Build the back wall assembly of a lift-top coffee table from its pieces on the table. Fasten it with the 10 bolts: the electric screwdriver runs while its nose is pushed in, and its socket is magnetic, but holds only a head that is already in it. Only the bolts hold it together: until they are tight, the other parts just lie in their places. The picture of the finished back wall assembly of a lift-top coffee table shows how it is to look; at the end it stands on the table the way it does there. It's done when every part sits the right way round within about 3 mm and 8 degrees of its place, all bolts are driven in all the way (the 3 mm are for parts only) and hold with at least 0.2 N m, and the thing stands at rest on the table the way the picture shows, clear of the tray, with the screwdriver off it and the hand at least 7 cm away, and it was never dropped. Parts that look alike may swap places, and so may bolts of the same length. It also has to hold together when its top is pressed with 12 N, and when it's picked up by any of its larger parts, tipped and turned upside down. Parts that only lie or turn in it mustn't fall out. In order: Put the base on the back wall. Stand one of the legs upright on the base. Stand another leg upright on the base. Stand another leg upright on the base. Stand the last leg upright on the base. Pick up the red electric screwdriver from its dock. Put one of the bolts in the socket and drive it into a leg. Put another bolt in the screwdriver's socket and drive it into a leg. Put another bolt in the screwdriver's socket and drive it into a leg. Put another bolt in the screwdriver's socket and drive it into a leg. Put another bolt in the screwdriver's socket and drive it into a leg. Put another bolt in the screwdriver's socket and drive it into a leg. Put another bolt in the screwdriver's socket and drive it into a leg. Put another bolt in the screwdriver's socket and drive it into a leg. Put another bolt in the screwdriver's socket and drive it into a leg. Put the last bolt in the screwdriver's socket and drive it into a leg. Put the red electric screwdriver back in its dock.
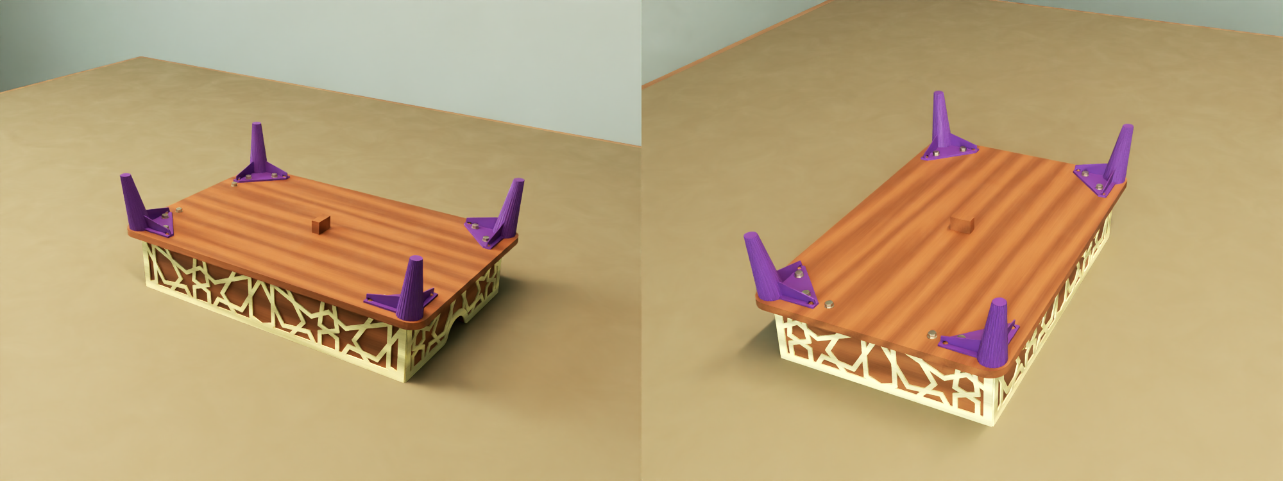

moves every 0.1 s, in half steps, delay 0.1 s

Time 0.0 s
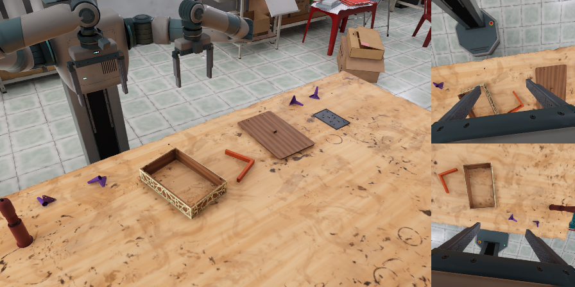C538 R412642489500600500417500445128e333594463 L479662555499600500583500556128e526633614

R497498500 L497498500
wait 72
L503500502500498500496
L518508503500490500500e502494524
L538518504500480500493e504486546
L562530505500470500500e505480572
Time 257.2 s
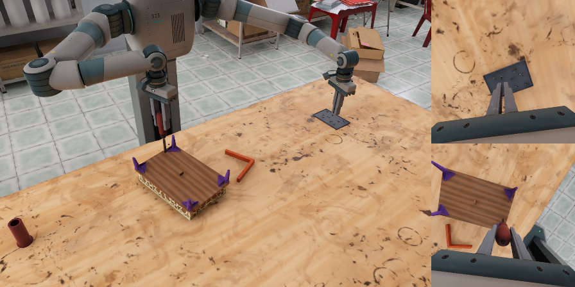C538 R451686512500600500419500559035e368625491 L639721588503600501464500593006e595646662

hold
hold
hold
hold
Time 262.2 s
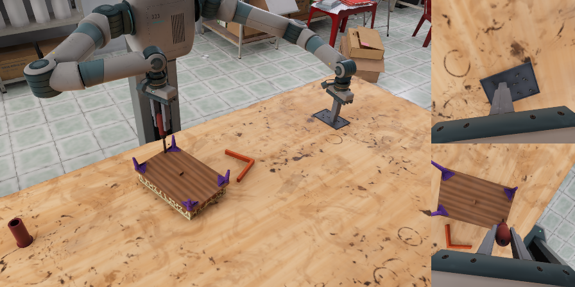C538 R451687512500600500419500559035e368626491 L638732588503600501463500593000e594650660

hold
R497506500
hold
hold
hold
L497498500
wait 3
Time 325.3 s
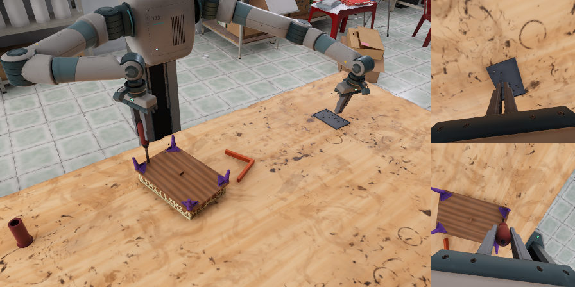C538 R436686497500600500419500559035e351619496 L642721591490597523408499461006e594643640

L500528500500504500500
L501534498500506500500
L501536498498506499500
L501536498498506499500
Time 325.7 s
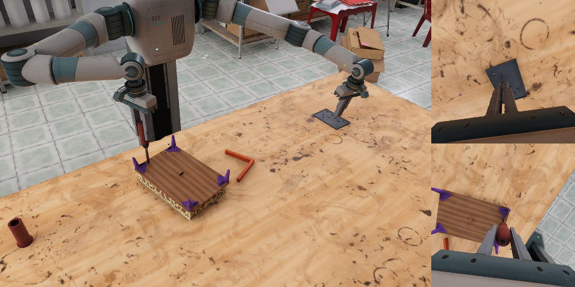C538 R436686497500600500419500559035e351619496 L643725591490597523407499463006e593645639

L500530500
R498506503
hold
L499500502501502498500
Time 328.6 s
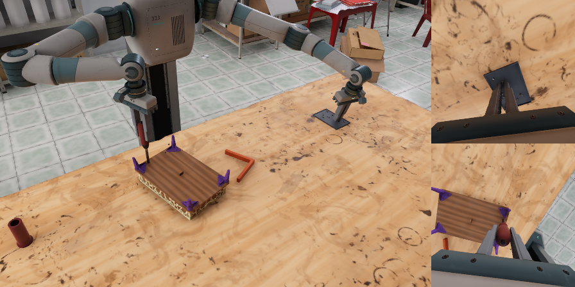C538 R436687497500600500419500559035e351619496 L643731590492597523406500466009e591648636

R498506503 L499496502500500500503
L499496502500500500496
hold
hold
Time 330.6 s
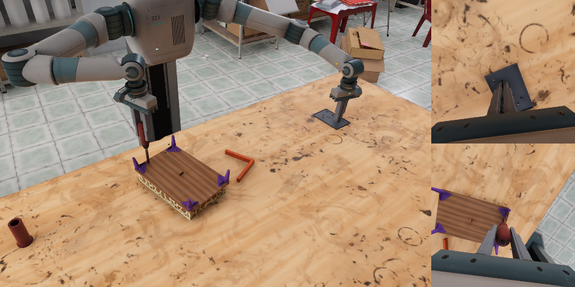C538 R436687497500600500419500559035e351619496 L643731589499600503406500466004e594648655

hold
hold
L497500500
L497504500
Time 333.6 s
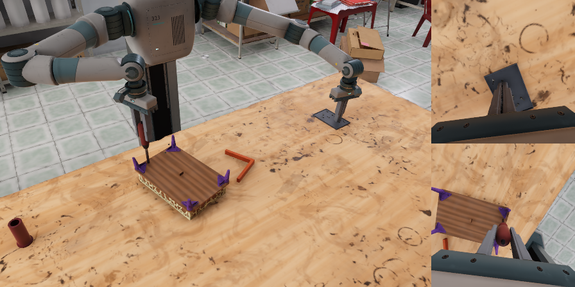C538 R436687497500600500419500559035e351619496 L643732589498600503406500466002e594649655

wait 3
R497500500
R498496499503500500500
R498496486514500501500
R499500472527500501500
R499504462537500501500
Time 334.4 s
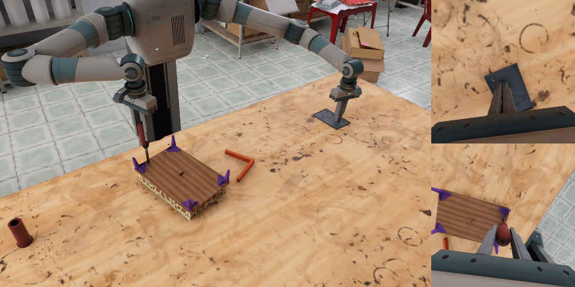C538 R436686496500600503419498559035e351619496 L643732589499600503406500466002e594649655

R499506459542500502500
R500510457543500500500
R500514457543500500500 L499498502
R497516458543500500500
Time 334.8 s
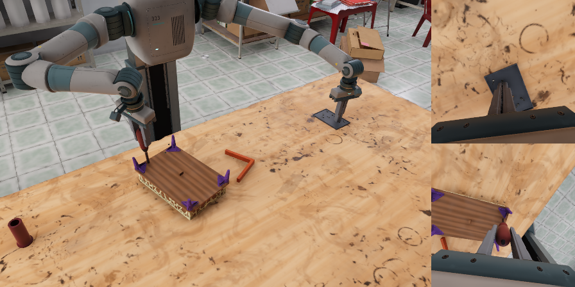C538 R436687489499597526419484557035e354621495 L643732589499600503406500466002e594649655

R498516460540500501500
R498508470529500502500
R498494480
R497478490
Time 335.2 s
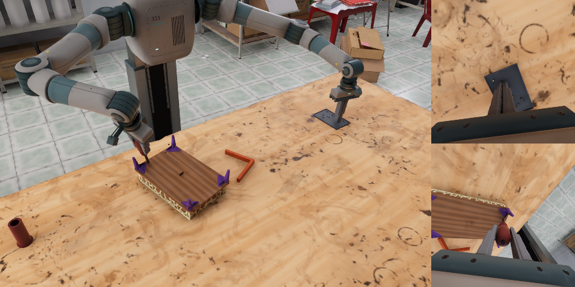C538 R437689483499589545420473553035e361624493 L643732589499600503406500466002e594649655

R498466493
R498470496
R500480497
hold
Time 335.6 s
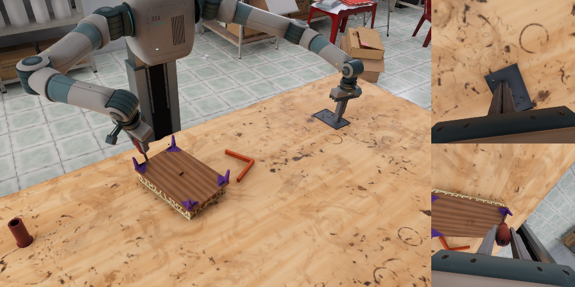C538 R436685482499589546420472552035e362623492 L643732589499600503406500466002e594649655

hold
hold
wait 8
R499492502 L499494502
R502472504 L497470500
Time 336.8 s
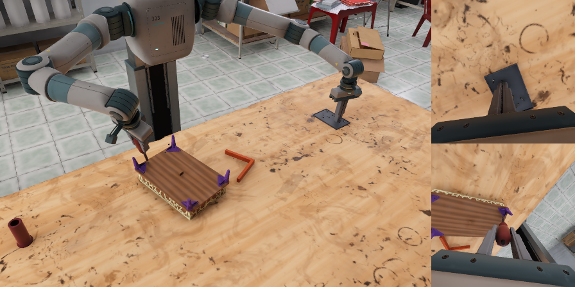C538 R436685482498589546420472552035e363623492 L643732589499600503406500466002e594649655

R511448509500498497500 L493446499499500502500
R536434523495490494500e523470493 L474434488492508507500
R566436536489482489500 L452440473489516514500
R593450549484474485500 L434458461483526522500
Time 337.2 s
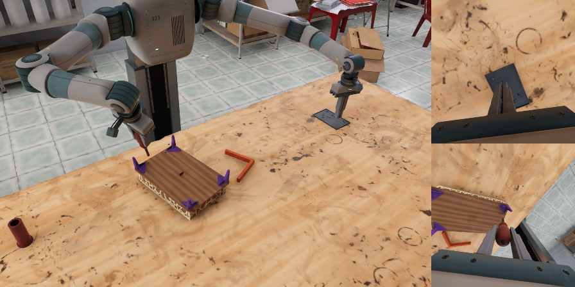C538 R439678483499589545418474551035e363621492 L642725588497600502405498468002e595646657

R611468556481468482500 L423476453479530527500
R619482562480464480500 L415486447475534529500
R621488563479462478500e581490487 L410488446471536528500
R618490566478462480500 L410490446468536528500
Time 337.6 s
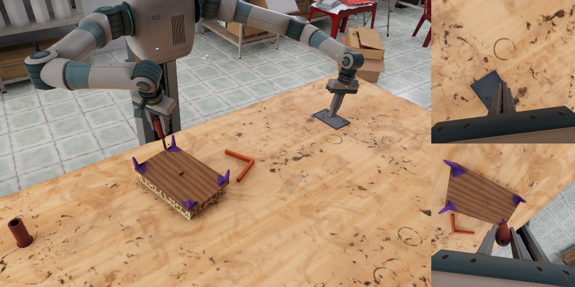C538 R455673491500594535409486539035e372618490 L631721581484598493403483484002e595646658

R619488565476462482500 L410490446468534528500
R619488565477462484500 L410490446466534527500
R623490563477460484500 L409492445465534526500
R623490563477460484500 L409492445464532523500
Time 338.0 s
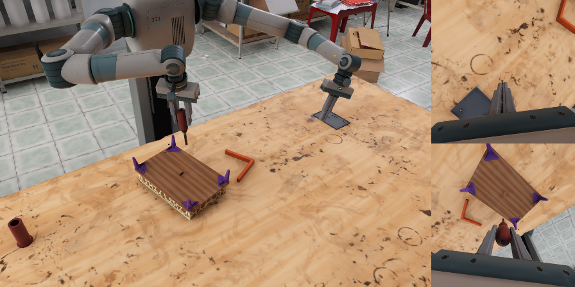C538 R474672500503597524402498520035e385616489 L617720572468593481405469505002e595650658

R623488563475460486500e622482506 L409490445462532523500
R621488563474460488500 L410490446462530523500
R619490565476460489500 L412490447460530522500
R619492562475460490500 L411492449460528519500
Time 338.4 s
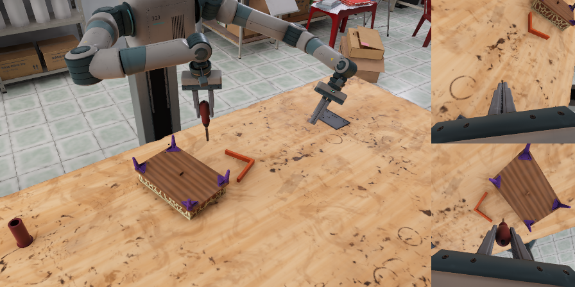C538 R493671510505599512400506499035e403613489 L604719564453583471412461528002e593654658

R622492562475460490500 L411490449458528518500
R623490563473460492500 L409486447457526517500
R624490566474460495500 L411486449455526518500
R621488566474460495500e636472557 L411484449454524517500
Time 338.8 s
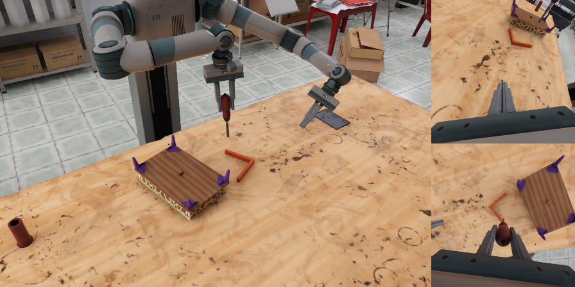C538 R512671519508600500403508477035e422611493 L591718556441571462422461549002e590659657

R619488565472460496500 L411484449452522516500
R610496560474462498500 L412484447452520516500
R597506555476464499500 L413482445451520515500
R571526540478468498500 L413486445451518515500
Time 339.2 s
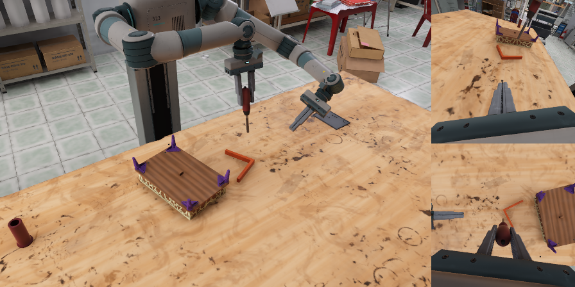C538 R530670528510599488410504457035e442607502 L578716548430555454432469566002e587668656

R544540524483474499500 L413486445452516513500
R521536512 L414486444450514512500
L413486445450512512500
L418488449450510512500
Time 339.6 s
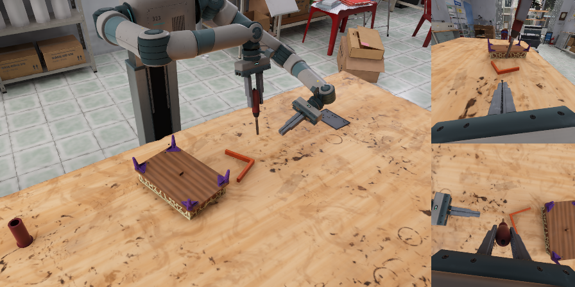C538 R538675532512597481416500445035e452607508 L566714539423537448440483578002e582677652

R497500500498498499500 L424492454454508510500
L427502456465506509500
L429514460
L434522461
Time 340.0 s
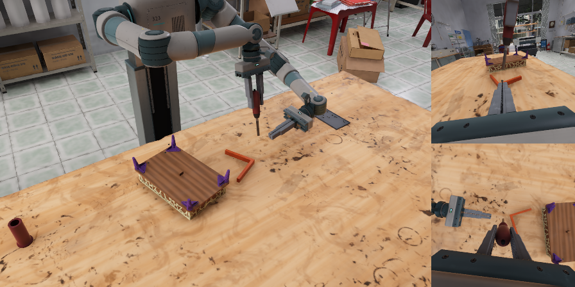C538 R538676532513597481417500444035e453608508 L554714532419521445444498583002e574686647

L439524465
L456518476
L473510486
hold
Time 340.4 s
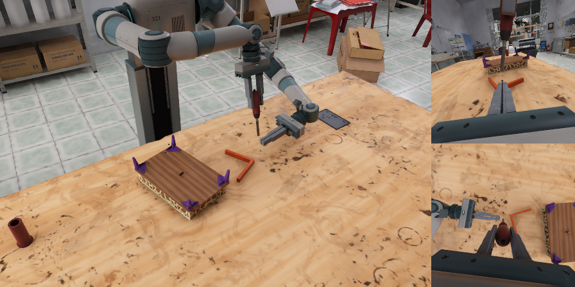C538 R538676532513597481417500444035e453608508 L546717527418519445444500583002e570690643

hold
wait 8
R500500503
R509508507
R514518511
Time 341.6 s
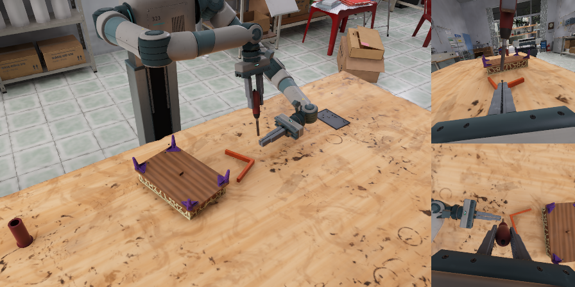C538 R538676532513597481417500444035e453608508 L545718526419519445444500583002e569691642

R514526511
R509526507
hold
hold
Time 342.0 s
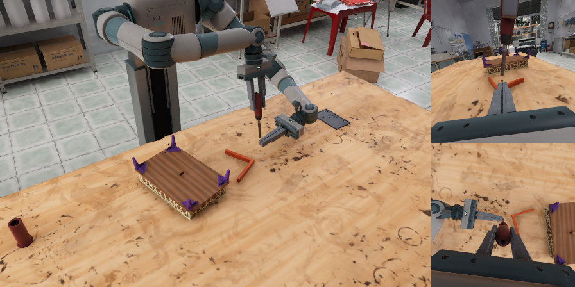C538 R541680533512597480417499444035e455610509 L545718527419519445444500583002e569691642

hold
hold
R498496503
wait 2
R497498500
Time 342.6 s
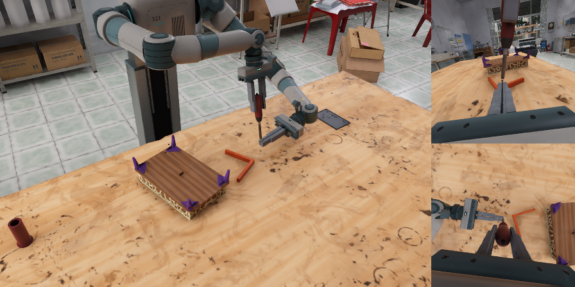C538 R541681533513597481417500444035e456611510 L545718527419519445444500583002e569691642

R497502500
R497504500
R499506502
R499504502
R499504502
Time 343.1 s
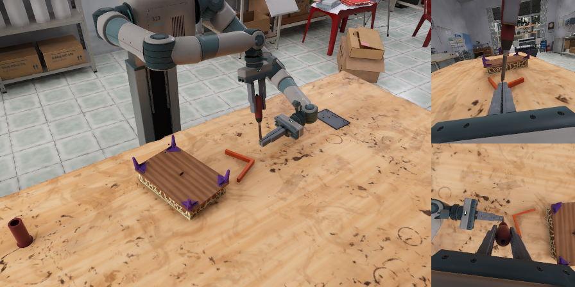C538 R541682533513597481417500444035e456612510 L545718526419519445444500583002e569691642

hold
hold
R497496500
hold
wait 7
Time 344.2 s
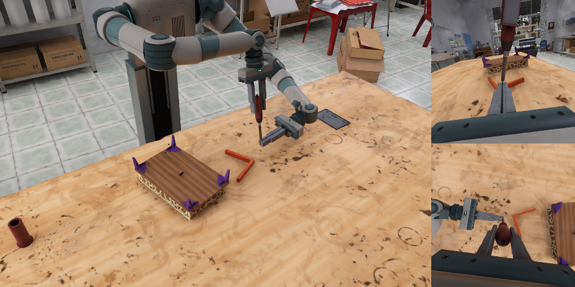C538 R541683533513597481417500444035e456612510 L545718526419519445444500583002e569691642

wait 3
R497498500500502500500
R498498499
hold
R501498496502500501500
R503498492506500502500
R507496485514500508500
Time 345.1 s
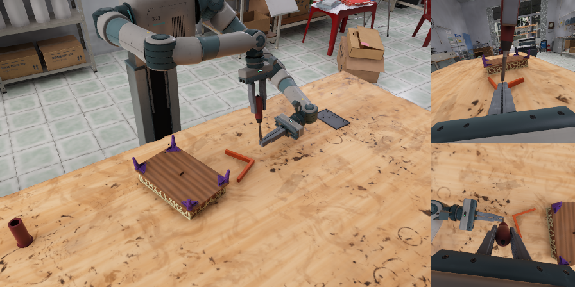C538 R541683533512597481417499445035e456612510 L545718527419519445444500583002e569691642

R513492477523500513500
R518494471528500516500
R520496468531500519500
R517498475525512514500
